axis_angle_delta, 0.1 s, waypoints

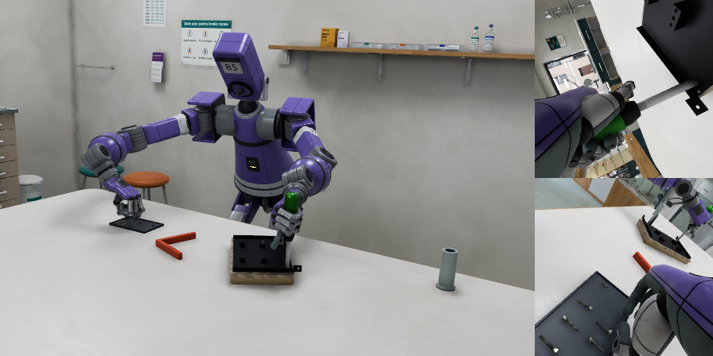R 617 -195 791, 0 3 -100, 3 100 3, 4, tips 17 34 106, 18 61 108, 7 44 74, -10 40 66. L 830 425 900, 60 73 -34, -75 66 9, 0, tips 65 -96 79, 21 -30 71, 5 -28 60, -11 -25 55. Base. Camera 2004 725 1324, -92 -31 -23, -33 94 4

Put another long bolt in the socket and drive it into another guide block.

right position: -1.1 -0.6 -2.6; rotation: -0.51 0.05 -0.86 3.4; gripper: 0.3; thumb: 0.0 0.0 0.0; index: 0.0 0.0 0.0; middle: 0.0 0.0 0.0; ring: 0.0 0.0 0.0
left position: 0.0 0.0 -0.7; rotation: 0.77 0.54 0.32 0.7; thumb: 0.0 0.0 0.1; index: 0.0 -0.1 -0.4; middle: 0.0 -0.4 -0.1; ring: -0.1 -0.4 -0.5
base: 0.0 0.0 0.0
